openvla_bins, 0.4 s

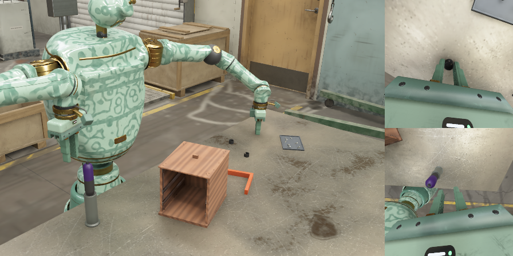R -346 78 1151, -3 92 40, -38 35 -85, 24. L 318 15 1975, -2 92 40, -6 39 -92, 22. Base. Camera 809, 3 -92 -40

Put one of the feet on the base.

128 128 128 128 128 128 56 128 119 124 128 130 129 0 128 128 128
